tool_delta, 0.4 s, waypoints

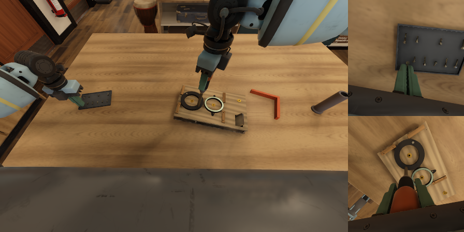R 106 301 315, -1 100 1, 52 0 86, 37. L -436 456 342, 1 100 1, 100 -1 6, 2. Base. Camera 487, 0 86 51, 100 0 0

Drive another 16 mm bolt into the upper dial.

R500500505500500500463 L488566485491505517498 B500500500
